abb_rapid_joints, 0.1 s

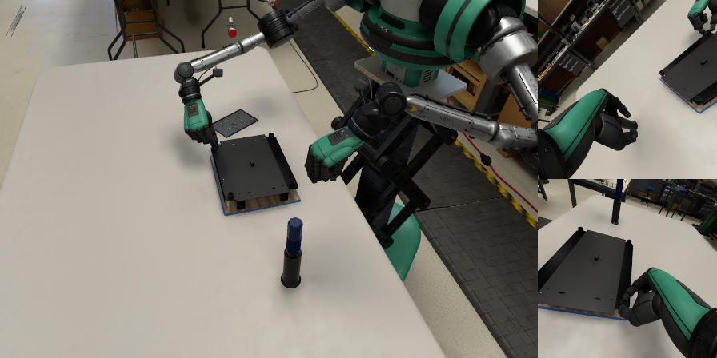R joints 51 25 -39 47 86 -79 -55, 541 -177 68, -32 15 -94, 46 89 -1, 5, tips 15 32 124, 16 59 126, 7 44 65, -10 42 57, -21 41 52. L joints 21 66 -19 125 57 -69 23, 448 249 228, 0 1 -100, -95 32 0, 14, tips 15 -26 124, 15 -68 125, 6 -44 74, -10 -40 66, -21 -39 60. Torso joints 310. Base. Camera 865 750 819, -36 -64 -68, -88 48 1
T_ROB_R: MoveAbsJ [51.5,25.0,-38.8,47.0,85.5,-78.7,-55.3], vmax, fine, tool0;
T_ROB_R: g_MoveTo 4.5;
T_ROB_R: Set_thumb [14.9,31.9,124.5];
T_ROB_R: Set_index [15.6,58.9,126.1];
T_ROB_R: Set_middle [6.8,44.0,65.1];
T_ROB_R: Set_ring [-10.1,42.0,57.5];
T_ROB_R: Set_little [-21.3,41.1,52.3];
T_ROB_L: MoveAbsJ [20.6,66.2,-18.5,125.4,57.2,-68.8,22.9], vmax, fine, tool0;
T_ROB_L: g_MoveTo 14.3;
T_ROB_L: Set_thumb [15.1,-26.4,124.2];
T_ROB_L: Set_index [15.0,-67.6,125.3];
T_ROB_L: Set_middle [5.9,-43.8,73.9];
T_ROB_L: Set_ring [-10.1,-40.4,65.9];
T_ROB_L: Set_little [-20.9,-38.9,59.6];
Set_torso [310.1];
Set_base [0.0,0.0,0.0];

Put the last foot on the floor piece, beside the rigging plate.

T_ROB_R: MoveAbsJ [51.4,24.5,-38.8,46.0,85.5,-78.4,-56.0], vmax, fine, tool0;
T_ROB_R: g_MoveTo 0.0;
T_ROB_R: Set_thumb [15.4,40.9,122.7];
T_ROB_R: Set_index [16.8,50.3,123.6];
T_ROB_R: Set_middle [6.7,44.0,64.9];
T_ROB_R: Set_ring [-10.2,42.2,57.2];
T_ROB_R: Set_little [-20.9,40.8,52.5];
T_ROB_L: Set_thumb [15.3,-27.1,124.2];
T_ROB_L: Set_index [14.9,-67.4,125.2];
T_ROB_L: Set_middle [5.7,-44.1,73.6];
T_ROB_L: Set_ring [-10.1,-40.3,65.4];
T_ROB_L: Set_little [-20.9,-38.8,59.2];
